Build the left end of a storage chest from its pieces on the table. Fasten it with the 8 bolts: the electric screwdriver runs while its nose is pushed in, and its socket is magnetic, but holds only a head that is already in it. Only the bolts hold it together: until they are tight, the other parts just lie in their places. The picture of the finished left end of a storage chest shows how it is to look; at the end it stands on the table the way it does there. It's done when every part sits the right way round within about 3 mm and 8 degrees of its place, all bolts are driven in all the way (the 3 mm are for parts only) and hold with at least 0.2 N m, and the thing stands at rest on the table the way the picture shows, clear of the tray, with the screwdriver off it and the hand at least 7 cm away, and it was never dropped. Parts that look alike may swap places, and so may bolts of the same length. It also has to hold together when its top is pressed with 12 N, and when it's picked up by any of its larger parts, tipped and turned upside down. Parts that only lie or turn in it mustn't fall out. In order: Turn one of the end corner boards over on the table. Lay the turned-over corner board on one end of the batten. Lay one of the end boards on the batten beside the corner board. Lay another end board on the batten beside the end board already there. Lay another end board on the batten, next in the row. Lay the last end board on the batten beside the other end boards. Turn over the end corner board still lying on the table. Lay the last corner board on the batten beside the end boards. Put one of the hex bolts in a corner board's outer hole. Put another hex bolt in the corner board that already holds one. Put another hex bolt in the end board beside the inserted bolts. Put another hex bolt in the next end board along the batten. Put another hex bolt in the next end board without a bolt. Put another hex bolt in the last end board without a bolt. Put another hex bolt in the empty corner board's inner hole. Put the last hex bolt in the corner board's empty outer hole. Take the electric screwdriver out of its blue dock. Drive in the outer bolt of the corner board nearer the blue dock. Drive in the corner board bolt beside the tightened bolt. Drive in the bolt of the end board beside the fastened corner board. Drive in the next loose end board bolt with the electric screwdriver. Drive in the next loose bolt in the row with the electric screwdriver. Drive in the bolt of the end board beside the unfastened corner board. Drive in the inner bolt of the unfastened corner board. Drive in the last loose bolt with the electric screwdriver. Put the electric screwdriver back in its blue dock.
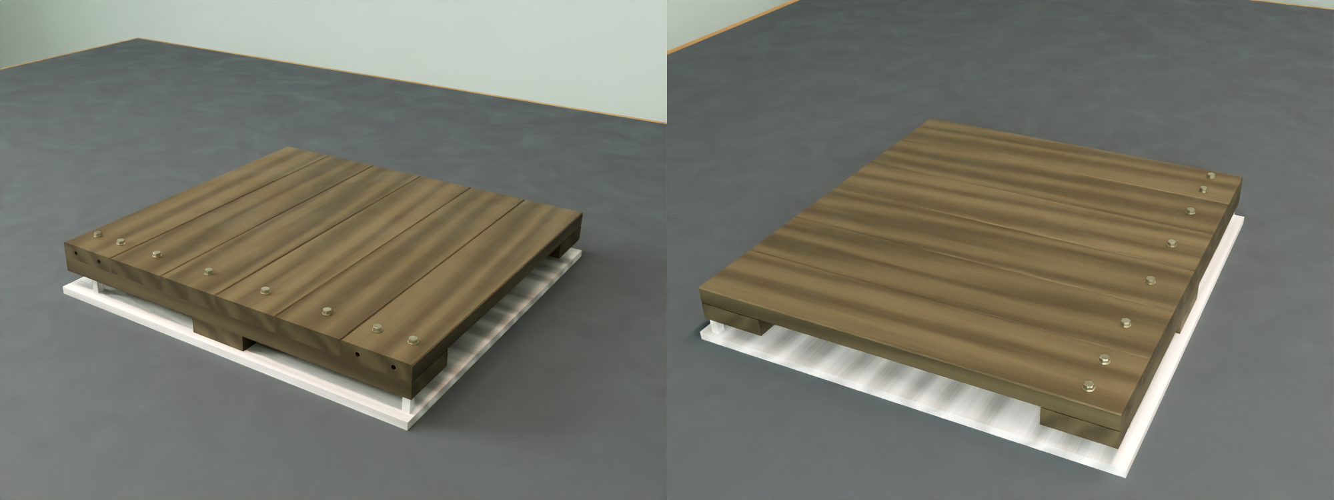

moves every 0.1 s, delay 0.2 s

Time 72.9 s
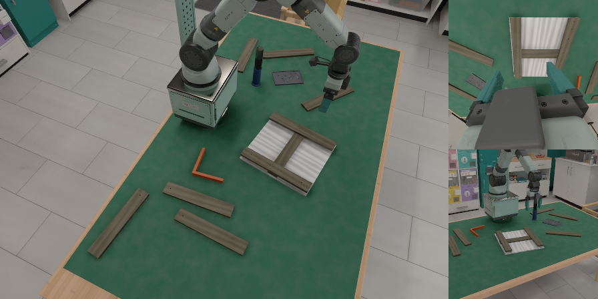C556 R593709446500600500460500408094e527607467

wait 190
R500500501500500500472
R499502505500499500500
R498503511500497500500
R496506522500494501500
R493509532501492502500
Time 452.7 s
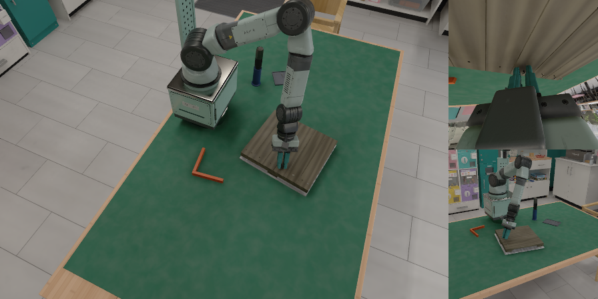C556 R558765409498590456600500497013e554637466

hold
hold
hold
hold
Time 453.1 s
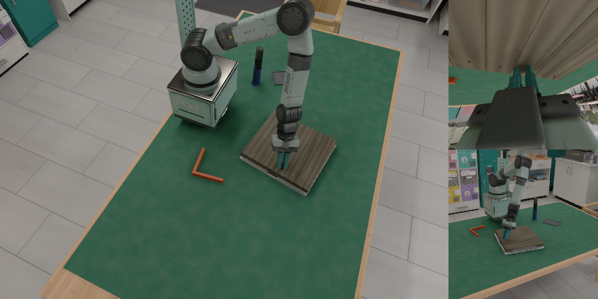C556 R558765409498590456600500497013e554637466

hold
hold
hold
hold
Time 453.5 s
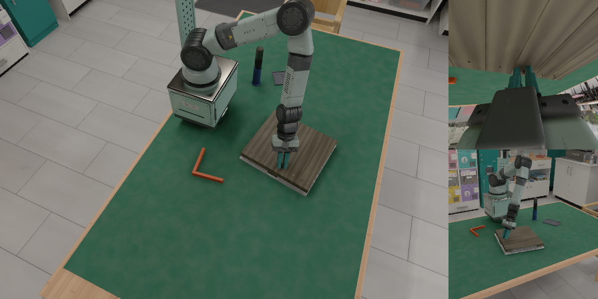C556 R558765409498590456600500497013e554637466

hold
hold
hold
hold
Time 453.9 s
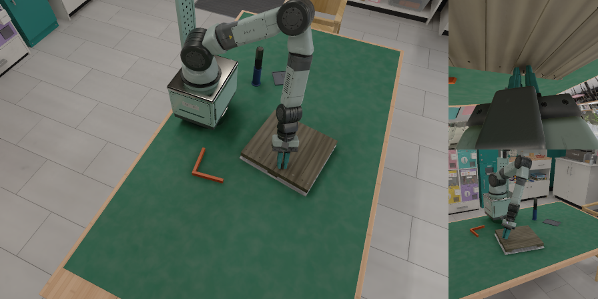C556 R558765409498590456600500497013e554637466

hold
hold
hold
hold
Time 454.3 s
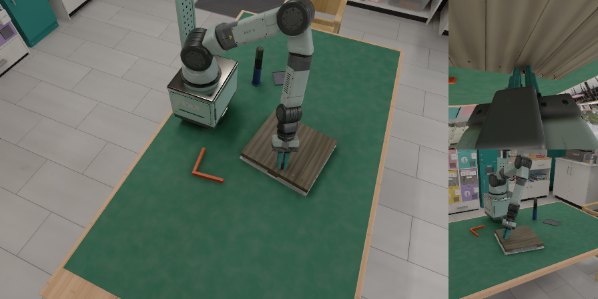C556 R558765409498590456600500497013e554637466

hold
hold
hold
hold
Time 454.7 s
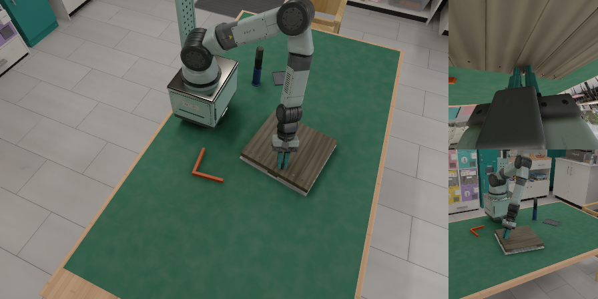C556 R558765409498590456600500497013e554637466

hold
hold
hold
hold
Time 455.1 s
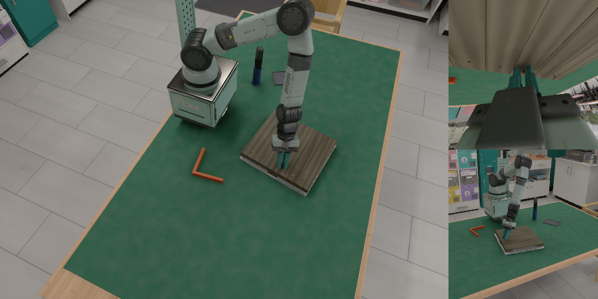C556 R558765409498590456600500497013e554637466

hold
hold
hold
hold
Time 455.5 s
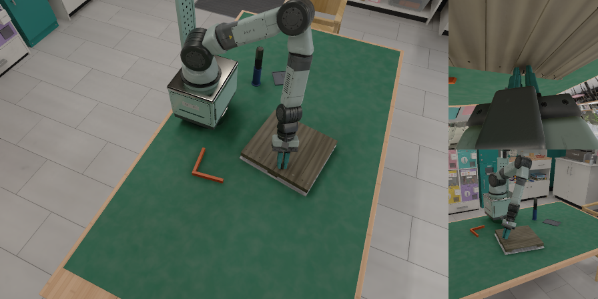C556 R558765409498590456600500497013e554637466

hold
hold
hold
hold
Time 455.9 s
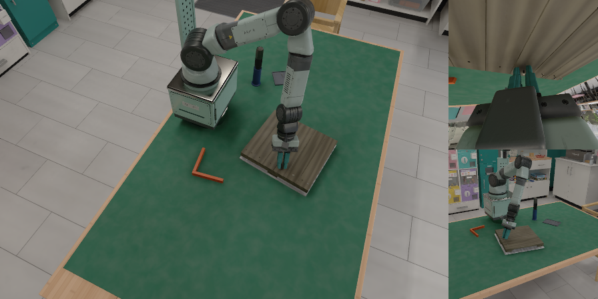C556 R558765409498590456600500497013e554637466

hold
hold
hold
hold
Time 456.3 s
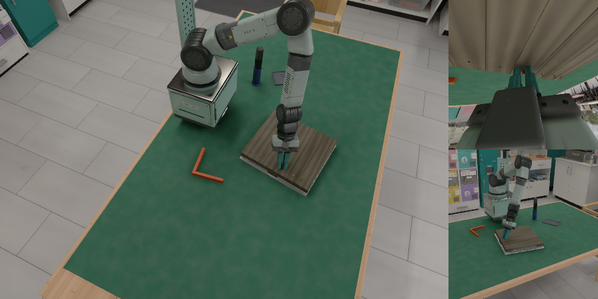C556 R558765409498590456600500497013e554637466

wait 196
R500497500
R500492500
R503487506501504500500
R510486518501513500500
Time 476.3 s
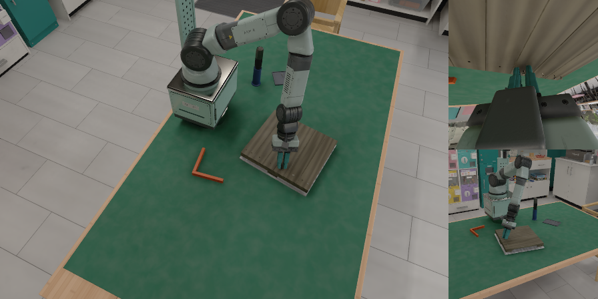C556 R558763409498590456600500497013e554636467

R518488530502521500500e520530590
R525492538502527500500
R527495545502531499500e508547580
R524499548503531499500
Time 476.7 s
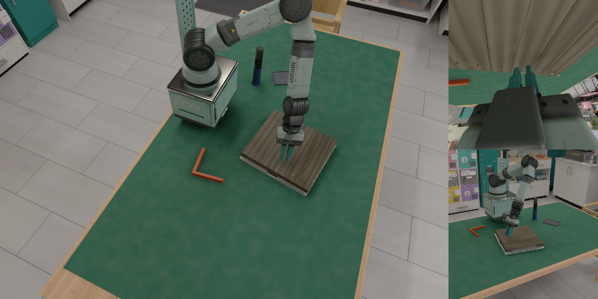C556 R563759418490591460597500475013e560646499

R521502550506531498500
R518503552508532496500
R516502554509532494500
R513502553510531492500
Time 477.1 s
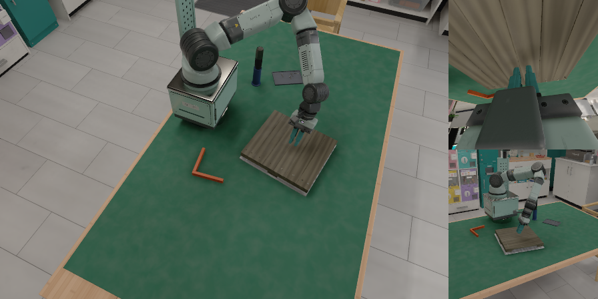C556 R573758438477594474576501435013e559657516

R513502553510531490500
R512503551509530489500
R512504553508530487500
R512503550507530486500
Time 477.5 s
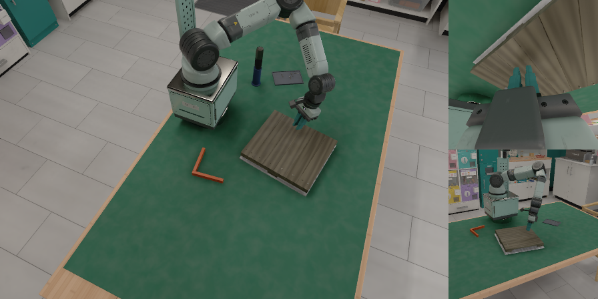C556 R579759461482598497540504408013e556653521

R512503550505530485500
R511503552503529484500
R510503551501529485500
R509503551500529485500e469493536
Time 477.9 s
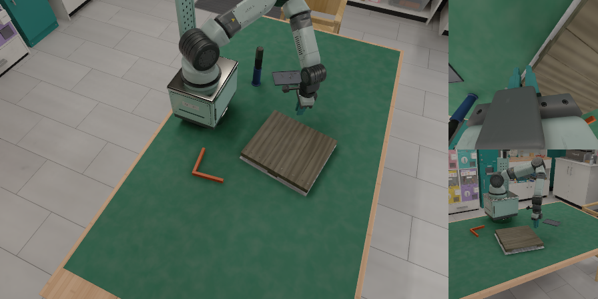C556 R585760485508599508494508401013e548645530

R506504549498528486500
R502504549496528488500e461499540
R500503542495525491500
R498502531495518494500
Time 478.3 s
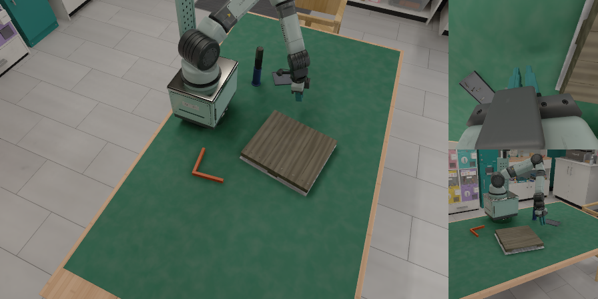C556 R587762506528596497455511411013e533643545

R498502523496513496500
R498503520497511497500e501487491
R500503520498510497500e518478469
R498502527497514497500e527479458
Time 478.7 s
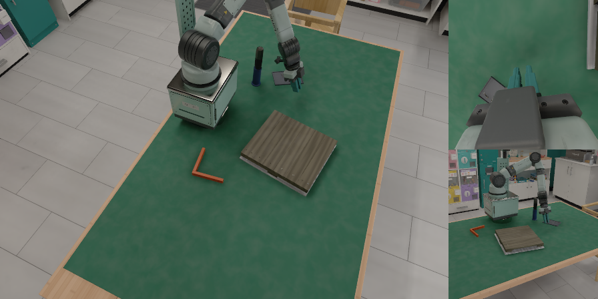C556 R586763516533593486438509422013e528640548

R493502536494520498500
R487504544493524499500
R483506546494524500500
R481506547495523502500
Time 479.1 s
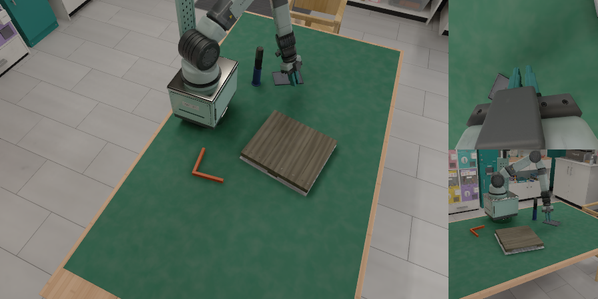C556 R584764532530590469419507442013e537636537

R482506544495522503500
R485506536497518503500
R489505524498511502500
R495502513499506501500
